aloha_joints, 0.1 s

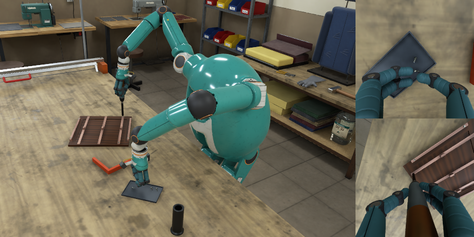R joints 45 134 -57 125 114 -49 -22, 295 -494 164, 6 -2 -100, 85 53 4, 19, tips 0 -18 144, 12 17 146, -12 19 146. L joints 116 44 -119 96 -74 45 -26, 486 89 33, 0 -9 -100, -4 -100 9, 6, tips 0 12 129, 12 -11 130, -12 -11 131. Torso joints 441. Base. Camera 951 1044 890, -49 -73 -47, -84 54 5
[2.033, 0.760, -2.070, 1.672, -1.292, 0.781, -0.462, 0.05, 0.000, 0.012, 0.129, 0.012, -0.011, 0.130, -0.012, -0.011, 0.131, 0.788, 2.334, -0.990, 2.187, 1.982, -0.847, -0.381, 0.15, 0.000, -0.018, 0.144, 0.012, 0.017, 0.146, -0.012, 0.019, 0.146, 0.441, 0.000, 0.000, 0.000]

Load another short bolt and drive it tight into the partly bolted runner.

[2.032, 0.760, -2.070, 1.672, -1.292, 0.781, -0.462, 0.05, 0.000, 0.012, 0.129, 0.012, -0.011, 0.130, -0.012, -0.011, 0.130, 0.786, 2.334, -0.992, 2.191, 1.978, -0.841, -0.377, 0.03, 0.000, 0.009, 0.129, 0.012, -0.005, 0.136, -0.012, -0.004, 0.135, 0.441, 0.000, 0.000, 0.000]
